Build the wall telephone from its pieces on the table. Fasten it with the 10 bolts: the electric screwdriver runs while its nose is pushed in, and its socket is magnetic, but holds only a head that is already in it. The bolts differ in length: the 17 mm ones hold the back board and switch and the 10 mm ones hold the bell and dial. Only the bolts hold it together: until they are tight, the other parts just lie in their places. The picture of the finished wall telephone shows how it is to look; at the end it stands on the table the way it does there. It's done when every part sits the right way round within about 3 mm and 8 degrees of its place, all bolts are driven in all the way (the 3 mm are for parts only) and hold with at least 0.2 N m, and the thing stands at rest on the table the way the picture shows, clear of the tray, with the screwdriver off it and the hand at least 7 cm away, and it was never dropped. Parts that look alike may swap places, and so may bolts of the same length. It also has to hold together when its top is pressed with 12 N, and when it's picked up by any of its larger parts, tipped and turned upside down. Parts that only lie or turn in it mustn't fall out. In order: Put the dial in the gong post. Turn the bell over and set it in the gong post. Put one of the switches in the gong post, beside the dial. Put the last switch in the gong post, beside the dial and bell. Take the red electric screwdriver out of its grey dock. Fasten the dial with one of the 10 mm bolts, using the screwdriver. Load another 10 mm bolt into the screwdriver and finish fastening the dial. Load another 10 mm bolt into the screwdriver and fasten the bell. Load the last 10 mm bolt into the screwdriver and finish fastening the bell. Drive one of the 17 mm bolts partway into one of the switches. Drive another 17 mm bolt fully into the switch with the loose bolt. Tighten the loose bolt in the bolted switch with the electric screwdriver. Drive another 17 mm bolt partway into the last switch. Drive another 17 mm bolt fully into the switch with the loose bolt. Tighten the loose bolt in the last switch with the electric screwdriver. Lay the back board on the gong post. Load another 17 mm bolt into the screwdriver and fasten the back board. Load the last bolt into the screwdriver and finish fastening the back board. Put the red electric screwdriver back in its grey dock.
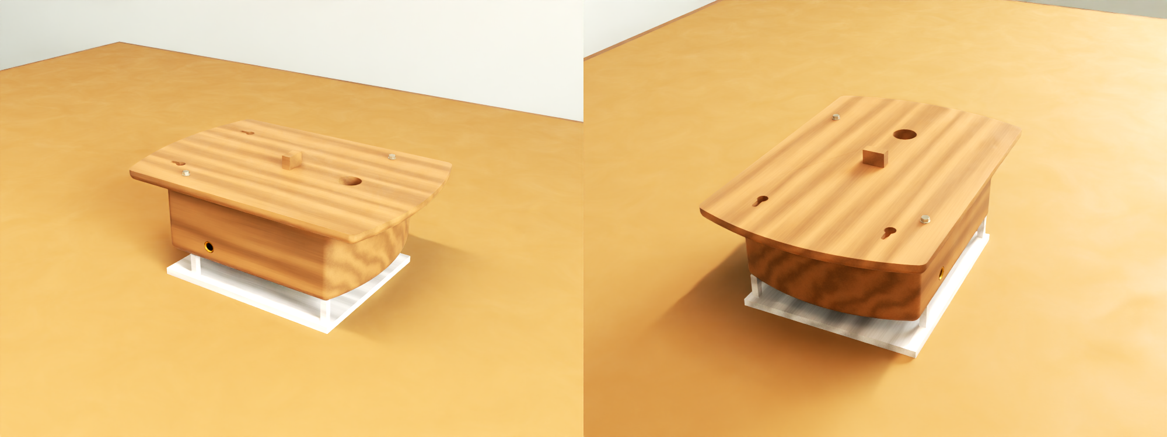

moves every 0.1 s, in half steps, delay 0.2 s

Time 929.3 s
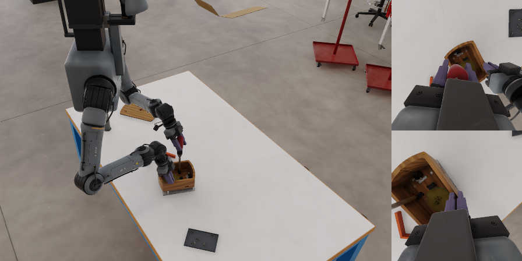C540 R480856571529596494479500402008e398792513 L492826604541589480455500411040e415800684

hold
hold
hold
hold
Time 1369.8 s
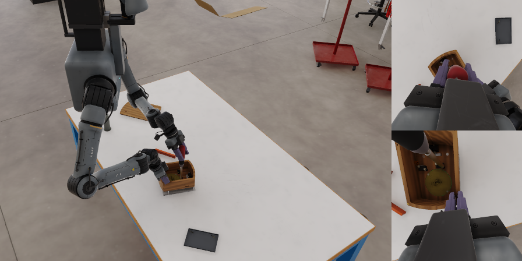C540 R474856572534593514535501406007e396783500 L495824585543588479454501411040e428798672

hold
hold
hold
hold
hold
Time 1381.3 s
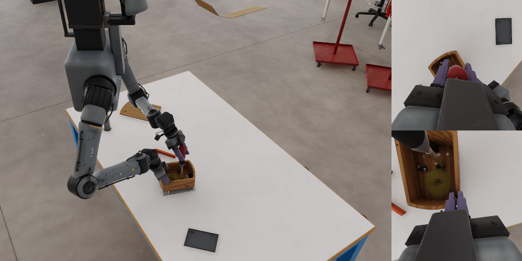C540 R474856572534593514535501406008e396783500 L495824584544587479454501411040e429797672

hold
hold
hold
hold
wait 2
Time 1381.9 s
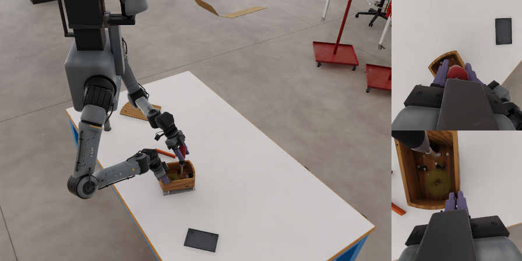C540 R474856572534593514535501406008e396783500 L495824584544587479454501411040e429797672

hold
hold
hold
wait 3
L501500502
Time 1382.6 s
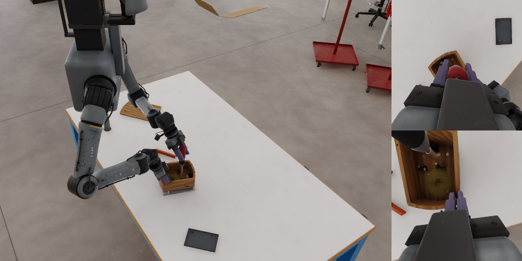C540 R474856572534593514535501406008e396783500 L495824584544587479454501411040e429797672

L501494502
L499494503
L497496502
L497500502
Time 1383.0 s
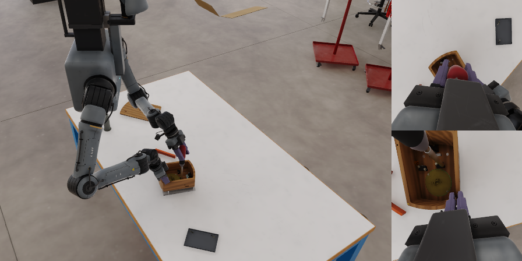C540 R474856572534593514535501406008e396783500 L495824585544588479454501411040e429797672

L498502501
L498502501
L498502501
hold
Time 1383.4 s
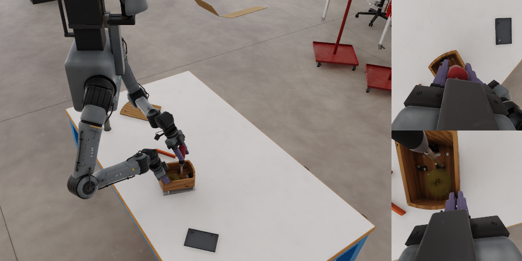C540 R474856572534593514535501406008e396783500 L495824585544588479454501411040e429797672

L501502502
hold
hold
hold
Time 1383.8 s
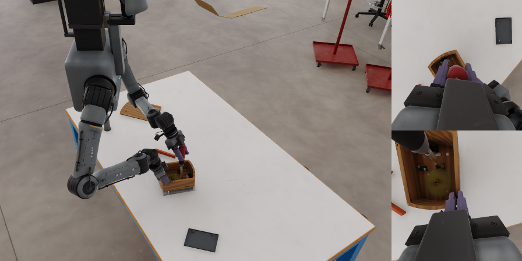C540 R474856572534593514535501406008e396783500 L495824585543588479455501411040e428798672

hold
hold
hold
hold
